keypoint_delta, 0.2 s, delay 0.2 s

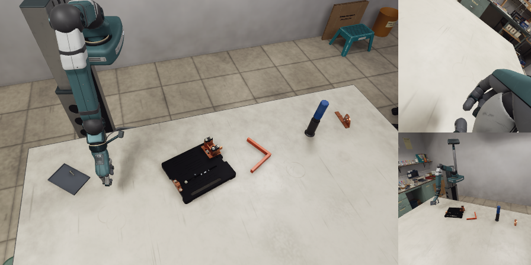R -346 989 595, 8 100 4, 5 4 -100, 7, tips 18 31 107, 18 63 108, 6 44 74. Base. Camera 1047, 0 76 65, 100 0 0

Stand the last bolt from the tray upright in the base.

R409513515516499503503500495t500500500i500500500m500500500
